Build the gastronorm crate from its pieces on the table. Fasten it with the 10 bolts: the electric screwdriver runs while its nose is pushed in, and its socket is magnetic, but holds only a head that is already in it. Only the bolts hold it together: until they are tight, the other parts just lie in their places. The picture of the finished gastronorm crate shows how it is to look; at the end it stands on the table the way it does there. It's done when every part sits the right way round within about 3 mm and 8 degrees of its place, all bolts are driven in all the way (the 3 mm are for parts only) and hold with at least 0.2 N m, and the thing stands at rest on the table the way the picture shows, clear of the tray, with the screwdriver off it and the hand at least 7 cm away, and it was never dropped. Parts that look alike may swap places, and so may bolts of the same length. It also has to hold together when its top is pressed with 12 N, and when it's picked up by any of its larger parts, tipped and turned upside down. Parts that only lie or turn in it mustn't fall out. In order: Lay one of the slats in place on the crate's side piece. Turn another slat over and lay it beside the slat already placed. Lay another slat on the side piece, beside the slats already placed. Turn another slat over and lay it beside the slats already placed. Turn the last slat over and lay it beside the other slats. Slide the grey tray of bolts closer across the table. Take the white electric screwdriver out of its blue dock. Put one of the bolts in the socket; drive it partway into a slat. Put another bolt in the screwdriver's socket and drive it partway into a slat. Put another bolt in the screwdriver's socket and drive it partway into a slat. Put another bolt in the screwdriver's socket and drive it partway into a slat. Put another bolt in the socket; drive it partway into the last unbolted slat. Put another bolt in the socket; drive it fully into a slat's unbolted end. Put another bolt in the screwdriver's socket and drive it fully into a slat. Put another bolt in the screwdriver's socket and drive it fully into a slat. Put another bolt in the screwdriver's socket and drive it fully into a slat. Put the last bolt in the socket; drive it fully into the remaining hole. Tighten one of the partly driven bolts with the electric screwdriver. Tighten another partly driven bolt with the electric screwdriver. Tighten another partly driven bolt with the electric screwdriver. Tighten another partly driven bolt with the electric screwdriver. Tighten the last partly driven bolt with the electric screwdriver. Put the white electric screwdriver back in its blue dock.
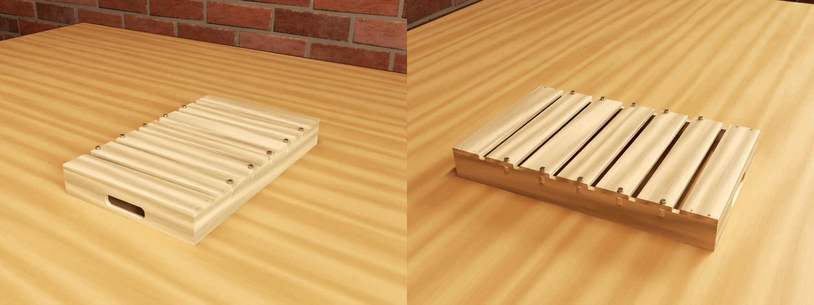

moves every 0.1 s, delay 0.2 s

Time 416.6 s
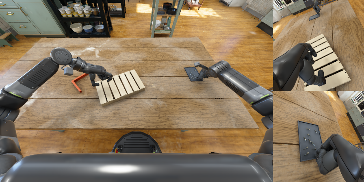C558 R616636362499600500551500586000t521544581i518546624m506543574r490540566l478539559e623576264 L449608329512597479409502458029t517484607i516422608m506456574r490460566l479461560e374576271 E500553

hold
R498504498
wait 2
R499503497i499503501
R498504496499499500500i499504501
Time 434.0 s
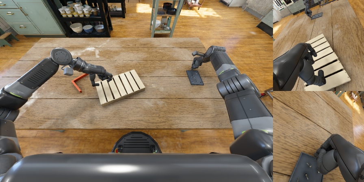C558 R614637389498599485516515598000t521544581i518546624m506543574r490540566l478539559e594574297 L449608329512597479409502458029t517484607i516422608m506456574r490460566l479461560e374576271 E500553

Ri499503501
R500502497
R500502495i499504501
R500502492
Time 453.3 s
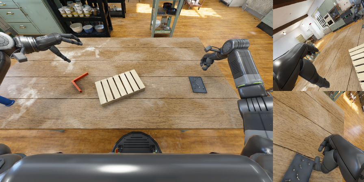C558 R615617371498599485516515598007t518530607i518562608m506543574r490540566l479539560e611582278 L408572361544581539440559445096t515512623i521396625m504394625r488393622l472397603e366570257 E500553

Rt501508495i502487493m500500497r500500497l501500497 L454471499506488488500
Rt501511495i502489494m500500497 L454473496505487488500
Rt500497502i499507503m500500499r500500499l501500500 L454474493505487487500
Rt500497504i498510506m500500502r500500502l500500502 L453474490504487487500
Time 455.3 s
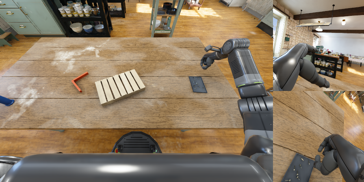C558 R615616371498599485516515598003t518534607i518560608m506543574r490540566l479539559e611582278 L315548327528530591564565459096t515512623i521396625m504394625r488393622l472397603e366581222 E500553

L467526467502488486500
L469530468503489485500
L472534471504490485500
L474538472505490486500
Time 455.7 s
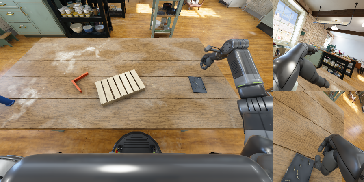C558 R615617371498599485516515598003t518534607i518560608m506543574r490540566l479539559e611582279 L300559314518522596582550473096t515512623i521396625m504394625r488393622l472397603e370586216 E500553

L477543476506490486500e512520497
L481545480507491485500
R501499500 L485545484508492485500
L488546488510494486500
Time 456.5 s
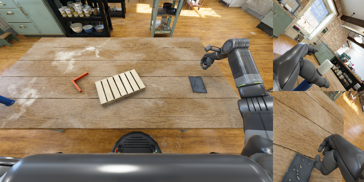C558 R615616371498599485516515598003t518534607i518560608m506543574r490540566l479539559e611582279 L286593302502497600598517499096t515512623i521396625m504394625r488393622l472397603e380603224 E500553

L502501538501499499500
L501497538
L501496534
L501497530500500500500
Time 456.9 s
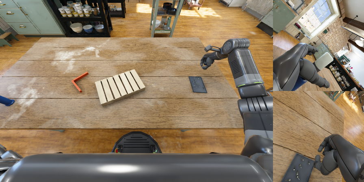C558 R615616371498599485516515598003t518534607i518560608m506543574r490540566l479539559e611582278 L286595316500494600599514501096t515512623i521396625m504394625r488393622l472397603e380604236 E500553

L501497523e496492516
L501497517
L500497511
L500498507
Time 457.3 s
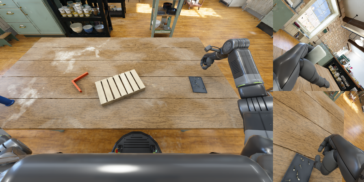C558 R615616371498599485516515598003t518534607i518560608m506543574r490540566l479539559e611581278 L286595327500493600599514501096t515512623i521396625m504394625r488393622l472397603e379601244 E500553

L501498504
hold
L501499500
hold
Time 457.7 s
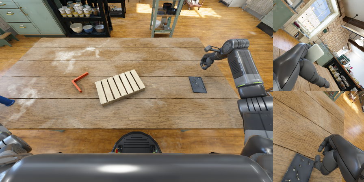C558 R615617371498599485516515598003t518534607i518560608m506543574r490540566l479539559e611582278 L286595329500494600599514501096t515512623i521396625m504394625r488393622l472397603e379600246 E500553

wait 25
Lt500499501
Lt502495502i500512503m500504501r500501500
Lt509478504i500545495m500526497r500518501l500503502
Lt516444495i499564468m501561472r501555487l502532506
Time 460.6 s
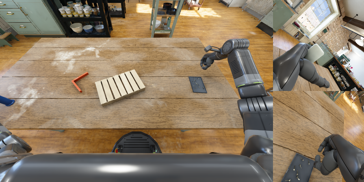C558 R615617371498599485516515598003t518534607i518560608m506543574r490540566l479539559e611582278 L286595329500494600599514500096t515512623i521396625m504394625r488393622l472397603e378600246 E500553

Lt516438486i500548440m501560449r502568457l506562488
Lt509448479i500516446m501536447r502550442l507562457
Lt504472482i500497469m500510468r500517450l500535449
Lt501491491i500495485m500500484r500500476l501507465
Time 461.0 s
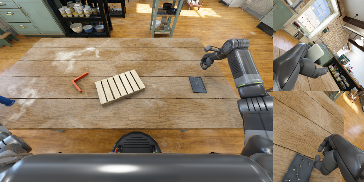C558 R615617371498599485516515598003t518534607i518560608m506543574r490540566l479539559e611582278 L286595329500494600599514500000t531456618i520463583m505457589r489457596l478444603e378600246 E500553

Lt502494495i500495486m500499486r500497484l501497484
Lt501494495i500493485m501498486r500496484l501495483
L500498497i501492486m501497485r501495483l501492481
L500496497t501493494i501491485m501496484r501493483l501493481
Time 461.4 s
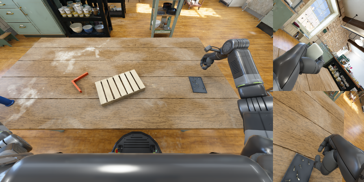C558 R615617371498599485516515598003t518534607i518560608m506543574r490540566l479539559e611582278 L286595329500493600599515501000t534441606i520463574m505462575r490466572l477467571e379600246 E500553

L500490497t501493494i501490484m500494485r500492484l501492480
L500481497t500493494m500493485r500491483l501491480
L500470497t499493495m500493484r500490481l501491479
L500462498t499493496m500492483r500490482l501489480
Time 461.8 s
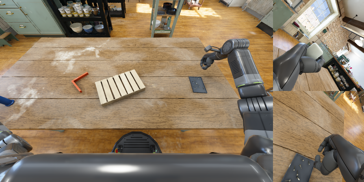C558 R617616374498599485515515598003t518534607i518560608m506543574r490540566l479539559e614581281 L289593329500493600599514501000t535438603i520463574m505463574r490467571l477468570e381600245 E500553

L500456499t499492496r500490480l501490478
L500454500499500500500i500490484m500492482r500490481l501489479
L500453501t499492495r500490479l501490477
L500453501499500500500i500490483m500492482r500490479l501489478
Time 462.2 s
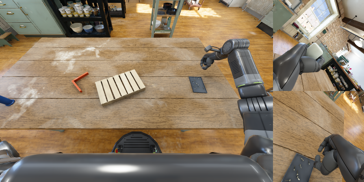C558 R618616374498599485515515598003t518534607i518560608m506543574r490540566l479539559e614581281 L288578329500493600599514501000t535436602i520463573m505463574r491468571l478469569e376593238 E500553

L500455501t498492495m500492481r500490480l501489477
L501460500i501491483r500490480
L502469500t498492495r499490479
L502478500m501492481
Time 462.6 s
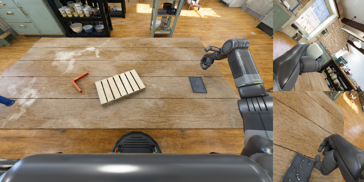C558 R618616374498599485515515598003t518534607i518560608m506543574r490540566l479539559e614581281 L288561330500493600599514501000t535435602i520464573m505464573r491468570l479470568e368579230 E500553

L501486500i501491483m501492480l501489477
L501493499r500489479
Lt498491495i500491482m500492480r500489478
Ll500488476
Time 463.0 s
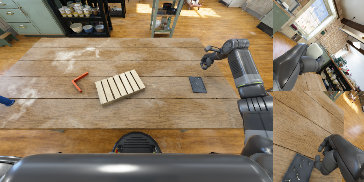C558 R618616374498599485515515598003t518534607i518560608m506543574r490540566l479539559e614581281 L288553330500493600599514501000t535435602i520464572m506465572r491469569l479470568e366573228 E500553

Lt497491495
Lt497491494m500491480
Lr499489478
hold
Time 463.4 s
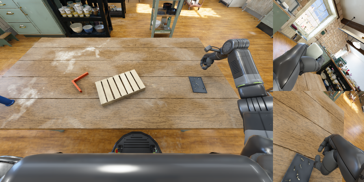C558 R618616374498599485515515598003t518534607i518560608m506543574r490540566l479539559e614581281 L289553330500493600599514501000t535435602i520465572m506465572r491470569l479471567e366573228 E500553

hold
Lt497490493
hold
Lm499491479l500488476 B502494500
Lr499489477 B507482500
B513466500
B517454500
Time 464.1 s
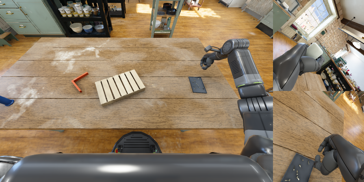C558 R619615374499599485515515598003t518534607i518560608m506543574r490540566l479539559e617581282 L290554330499493600599513502000t535435602i519465572m505466572r491470569l479471567e369573229 E500553

Ll500488477 B520447500
Li501491482 B520446500
B519451500
Lr500488478 B514461500
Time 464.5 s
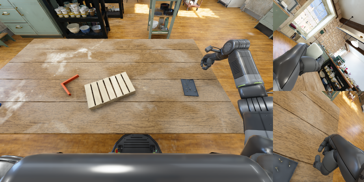C558 R624617374497599485517515597003t518534607i518560608m506543574r490540566l479539559e619581281 L294552335501493600599515500000t535435602i520465572m505466572r491470568l479471567e370573231 E500553

Ll499488477 B509475500
hold
hold
Lm500491480
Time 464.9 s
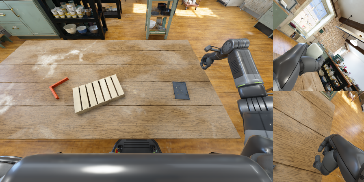C558 R619617373497599485516515598003t518534607i518560608m506543574r490540566l479539559e615582280 L290552332500493600599514501000t535435602i520465572m505466572r491470568l479472567e366574229 E500553

Li501491481
hold
Lt497490493
hold
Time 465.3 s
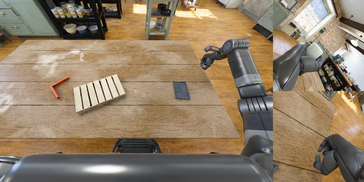C558 R620615370498599485517515597003t518534607i518560608m506543574r490540566l479539559e616580278 L290553331501493600599514500000t535435602i520465572m506466572r491470568l479472567e367573228 E500553

hold
hold
hold
L502497499t496489493
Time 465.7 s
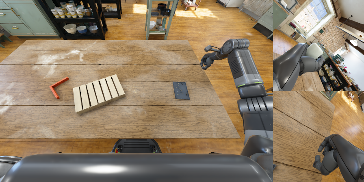C558 R619615370498599485517515597003t518534607i518560608m506543574r490540566l479539559e614580277 L289552331501493600599514500000t535435602i520465572m506466572r491470568l479472567e366572227 E500553

Lr499488478
hold
hold
Lt497489492
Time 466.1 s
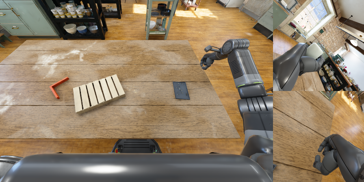C558 R619615370498599485517515597003t518534607i518560608m506543574r490540566l479539559e615580277 L290552330501493600599514500000t534435602i520465572m506466572r491470568l479472567e366572227 E500553

hold
hold
hold
hold
hold
Lt498489492
hold
hold
hold
hold
Lt498490493
hold
hold
hold
hold
Lt498491494i500491481
hold
hold
hold
hold
Lt498491495
hold
hold
hold
hold
hold
hold
hold
hold
hold
hold
hold
hold
hold
Li501490482
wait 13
Lm499491481
hold
hold
hold
hold
hold
R500500499 Ll499488477
R494500497501499499500
R486502495503497497500
R473505491505494494500
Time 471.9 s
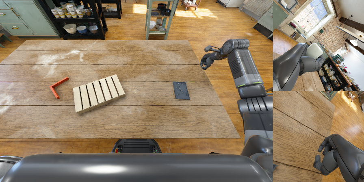C558 R618616370498599485516515598003t518534607i518560608m506543574r490540566l479539559e615581277 L290552331501493600599514500000t536435602i520465572m505466572r491470568l478472567e366572227 E500553

R462508487507492491500
R453509483509490489500
R452509481510489489500
R454510481509488489500
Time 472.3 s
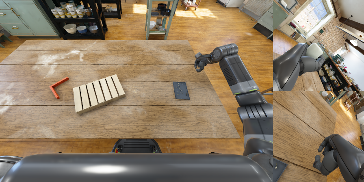C558 R604618366511599495507504600003t518534607i518560608m506543574r490540566l479539559e617586269 L290552330501493600599514500000t536435602i520465572m505466572r491470568l478472567e366572227 E500553

R457509483509488489500 L501498500i500490482
R462509485509487490500 Lm500491481
R465509487509486490500
R471509490508485491500 Ll500488477
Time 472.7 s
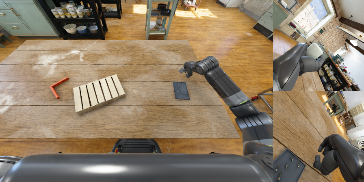C558 R586622360527596512489490599003t518534607i518560608m506543574r490540566l479539559e617592263 L290552331501493600599514500000t536435602i519465572m505466572r491470568l478472567e366572227 E500553

R474509491508484491500
R479507492508484492500
R482507493507484492500
R486506495506483493500 Li501490482
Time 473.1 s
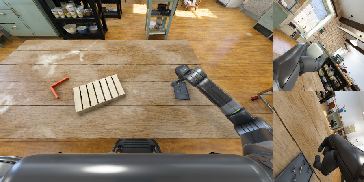C558 R575625357535589530466482592003t518534607i518560608m506543574r490540566l479539559e617595259 L290552331501493600599514500000t536435602i519465571m505466572r491470568l479472567e366572227 E500553

R489506496505482494500
R492506496504482494500
R494506496502482494500
R497505497501482493500
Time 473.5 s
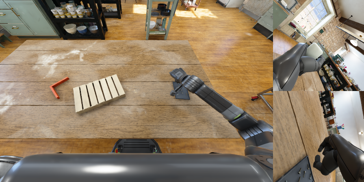C558 R570627355534583545443480580003t518534607i518560608m506543574r490540566l479539559e620593256 L290552331501493600599514500000t536435602i520465572m505466572r491470568l479472567e366572227 E500553

R499504498500482494500
R500504497498482494500
R501503497497482494500
R502502497495482495500
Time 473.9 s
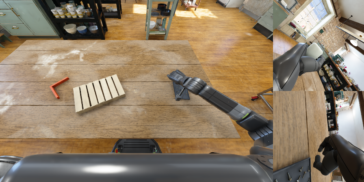C558 R568630354529580553423487563003t518534607i518560608m506543574r490540566l479539559e624586255 L290552331501493600599514500000t536435602i520465572m505466572r491470568l479472567e366572227 E500553

R504502497494482495500
R505501497492483495500
R505500496491484495500
R505500495490484496500
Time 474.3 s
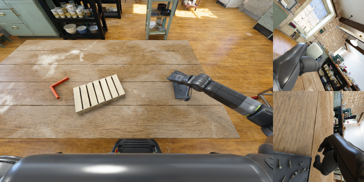C558 R569631353523582553409498542003t518534607i518560608m506543574r490540566l479539559e627576259 L290552331501493600599514500000t536435602i520465572m505466572r491470568l479472567e366572227 E500553

R506500495489484497500
R506500495487484497500e497490513
R505499494487485497500
R505499494486486498500
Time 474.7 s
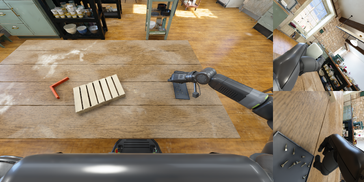C558 R571631351516588544402508520003t518534607i518560608m506543574r490540566l479539559e627571263 L290552331501493600599514500000t536435602i520465572m505466572r491470568l479472567e366572227 E500553

R506499494486486498500
R507499495485487498500
R506499494485487499500
R506498494484488499500
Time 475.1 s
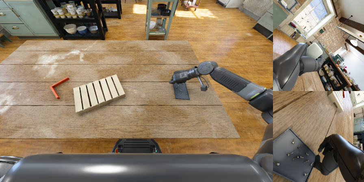C558 R573631348512595529401513498003t518534607i518560608m506543574r490540566l479539559e624571269 L290553331501493600599514500000t536435602i520465572m505466572r491470568l479472567e366573228 E500553

R506498495484488499500
R506498495484489500500
R506499494484490500500
R507500494484490500500
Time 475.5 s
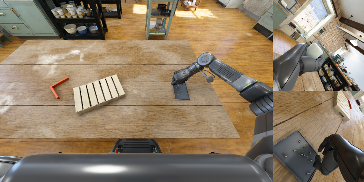C558 R574631345508599509403510479003t518534607i518560608m506543574r490540566l479539559e619572278 L290553331501493600599514500000t536435602i520465572m505466572r491470568l479472567e366573227 E500553

R506502495484490500500
R505504496487493501500
R503506496491495500500
R502507497495497500500
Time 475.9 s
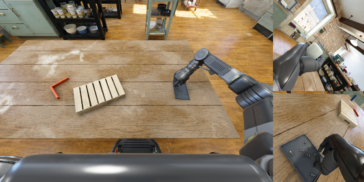C558 R576632342507599489407503465003t518534607i518560608m506543574r490540566l479539559e611572286 L290553331501493600599514500000t536435602i520465572m505466572r491470568l479472567e366573227 E500553

R502506498
R501504499
hold
hold
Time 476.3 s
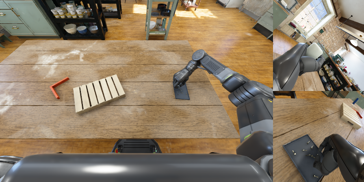C558 R577634341507599485408501462003t518534607i518560608m506543574r490540566l479539559e608574288 L290553331501493600599514500000t536435602i520465572m505466572r491470568l479472567e366573227 E500553

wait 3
Li501490483
hold
R503501499
R505504499
R507507499
R507509499
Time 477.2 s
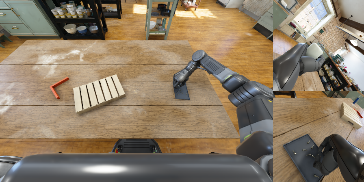C558 R578635341508599485408501462003t518534607i518560608m506543574r490540566l479539559e608574288 L290553331501493600599514500000t536435602i520465572m505466572r491470568l479472567e366573227 E500553

R506510499
R503508499
R502505500
hold
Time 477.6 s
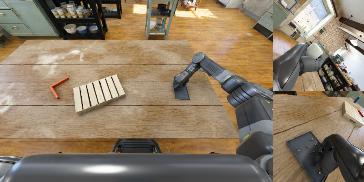C558 R579639341507599485407501462003t518534607i518560608m506543574r490540566l479539559e608575288 L290553331501493600599514500000t536435602i520465572m505466572r491470568l479472567e366573227 E500553

R501501499
R501501499
Rt499499500
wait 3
R501502499
R501503499
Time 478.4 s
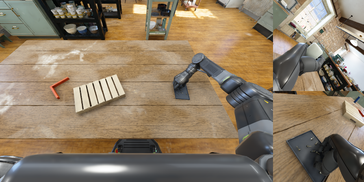C558 R579639341507599485407501462003t517534606i518560607m506543574r490540566l479539559e608576288 L290553331501493600599514500000t536435602i520465572m505466572r491470568l479472567e366573227 E500553

R501504499t500503499i500497499m500501499r500500499l500500499
Rt501505498i501495498m500500497r500500497l500500497
Rt501506498i501495498l501500497
Ri501496499m500500497r500500497
Rt500503500m500500497r500500497l501501497
R501503499m500500497
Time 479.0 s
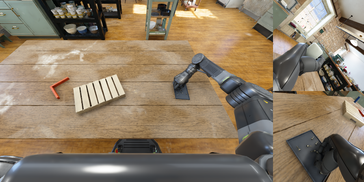C558 R580640341507599485407501462000t518539603i519555605m507543571r491540563l479539557e608576288 L290553331501493600599514500000t536435602i520465572m505466572r491470568l479472567e366573227 E500553

Rt500502500i500498500m500500497r500500497
Rm500500497r500500497l500500498
Rt500501501i500499501m500500497l500500498
Rt500502500i500498500m500500497r499501498
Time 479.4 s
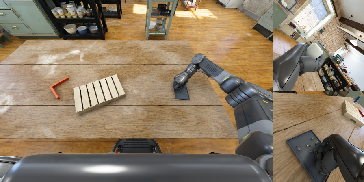C558 R579640341507599485407501462000t518540604i519554605m507543568r491540559l479540554e607576288 L290553331501493600599514500000t536435602i520465572m505466572r491470568l479472567e366573228 E500553

R501504499m500500497l500501499
Rt500503499i500497499m500501498r499501499l500501499
Rm500501498r500501499
Rr500501499l500501499
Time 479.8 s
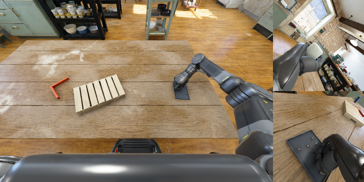C558 R579640341507599485407501462000t518540604i519554605m507544564r490541558l479541552e607576288 L290553331501493600599514500000t536435602i520465572m505466572r491470568l479472567e366573228 E500553

R501503499m500501499r500501499
Rr500501499
Rr500502499
R502504499
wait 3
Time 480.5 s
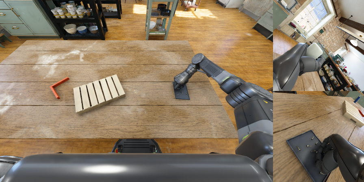C558 R579640341507599485408501462000t518540604i519554605m507545563r490543556l478542551e607576288 L290553331501493600599514500000t536435602i520465572m505466572r491470568l479472567e366573227 E500553

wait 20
Lr500488479
hold
hold
hold
hold
hold
R501502499 L506497501500501499500r499488479
R501500500 L512496502501501498500
R500495500 L523494504502503496500
R498489500500501500500i501496499 L534493506503505494500
